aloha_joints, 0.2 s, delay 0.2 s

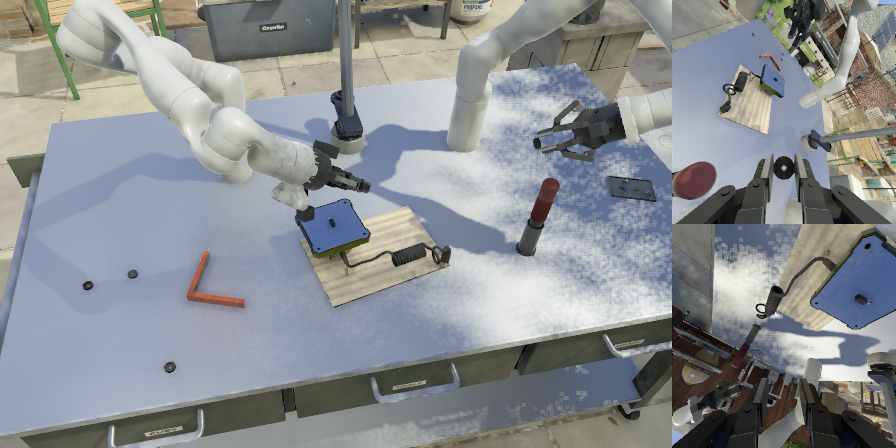R joints -35 47 -68 90 -7 63 -67, 466 -92 294, -23 73 -65, -79 -52 -31, 33. L joints -34 39 -9 82 -33 106 85, 430 334 306, -32 -80 -50, -68 -17 71, 22. Camera 1248 -285 1064, -66 13 -74, 20 98 0
[-0.590, 0.672, -0.160, 1.428, -0.573, 1.857, 1.486, 0.26, -0.615, 0.824, -1.185, 1.572, -0.130, 1.097, -1.173, 0.39]

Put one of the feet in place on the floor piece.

[-0.561, 0.591, -0.168, 1.677, -0.860, 1.737, 1.363, 0.17, -0.770, 0.871, -1.275, 1.720, -0.310, 0.846, -1.149, 0.39]
